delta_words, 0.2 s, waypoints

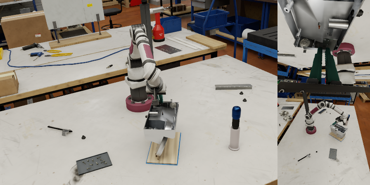R 34 615 1124, 11 81 58, -98 0 19, 7. Camera 818, -4 45 89, 99 10 0

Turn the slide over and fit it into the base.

R right 1 down 3 near 1 tipaway 0 close 7
